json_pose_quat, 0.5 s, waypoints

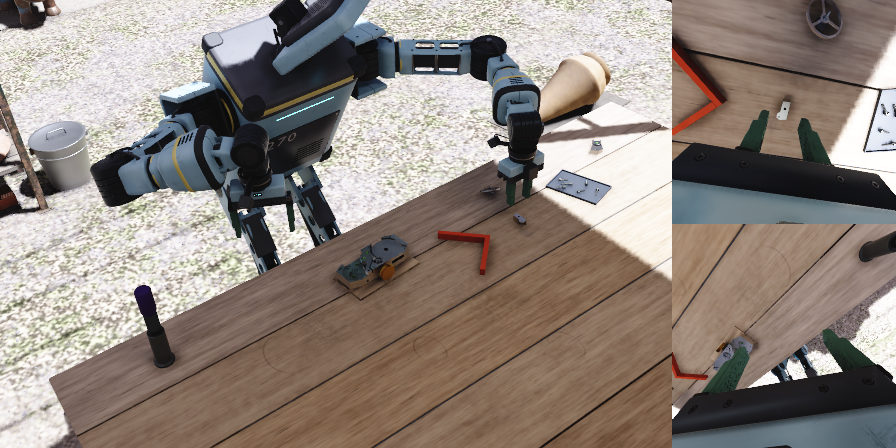R 465 -299 268, 0 1 -100, -51 -86 0, 104. L 563 369 82, 0 0 -100, 5 100 0, 42. Base. Camera 1667 -842 1288, -67 40 -62, 57 82 -8
{"right": {"position": [0.465, -0.299, 0.268], "rotation": [0.003, -0.965, 0.262, 0.002], "gripper": 0.104}, "left": {"position": [0.563, 0.369, 0.082], "rotation": [0.002, -0.025, -1.000, 0.001], "gripper": 0.042}, "base": [0.000, 0.000, 0.000]}

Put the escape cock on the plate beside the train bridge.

{"left": {"position": [0.563, 0.370, 0.066], "rotation": [0.002, -0.025, -1.000, 0.000], "gripper": 0.029}}
